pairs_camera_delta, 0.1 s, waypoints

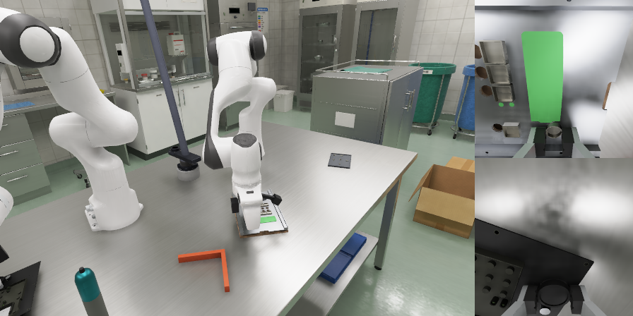R -634 322 741, 19 86 46, -74 -19 65, 32. L 36 202 918, 5 91 41, 13 40 -91, 16. Camera 585, -5 -91 -41

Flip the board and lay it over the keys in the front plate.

R: position x=+0 y=-1 z=+1 rotation rx=+0.1 ry=+0.0 rz=+0.2 grip=-32 | L: position x=+0 y=+1 z=+0 grip=-15
